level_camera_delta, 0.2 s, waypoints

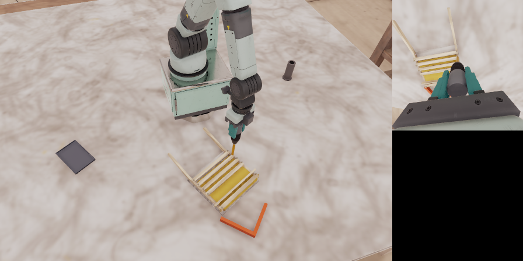R 147 816 649, -1 100 1, 73 0 68, 36. Camera 1010, 0 78 62, 100 0 0

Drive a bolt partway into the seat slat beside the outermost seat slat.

R500504500501500501464
